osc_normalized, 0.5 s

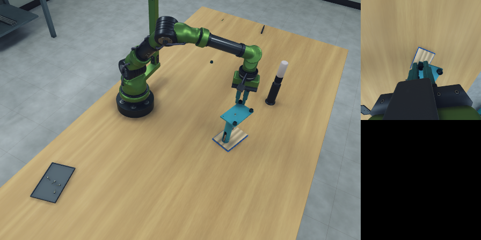R 443 113 921, 0 0 -100, 97 26 0, 16. Camera 613 -773 1724, -30 61 -74, 87 48 4

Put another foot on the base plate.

[0.001, -0.009, -0.033, -0.011, 0.026, 0.001, 0.44]
